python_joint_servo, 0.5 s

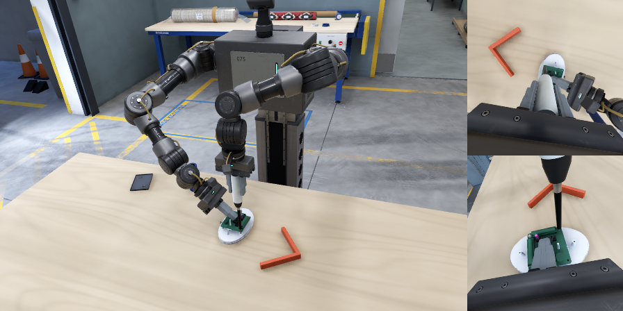R joints 78 17 -124 87 -3 9 -110, 509 47 49, 0 79 -61, 100 0 0, 0. L joints 107 9 -115 91 -67 16 -8, 543 89 198, 0 0 -100, 0 -100 0, 30. Torso joints 737. Base. Camera 1323 507 865, -75 -40 -52, -43 90 -7
right.servo_j([1.366, 0.297, -2.158, 1.521, -0.055, 0.165, -1.919])
right.gripper.move(0.000)
left.servo_j([1.864, 0.152, -2.012, 1.586, -1.171, 0.285, -0.147])
left.gripper.move(0.030)
torso.move(0.737)
base.move(0.000, 0.000, 0.000)

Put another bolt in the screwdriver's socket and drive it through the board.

right.servo_j([1.360, 0.292, -2.162, 1.512, -0.057, 0.165, -1.921])
left.servo_j([1.861, 0.150, -2.021, 1.585, -1.161, 0.282, -0.144])
left.gripper.move(0.020)
torso.move(0.739)
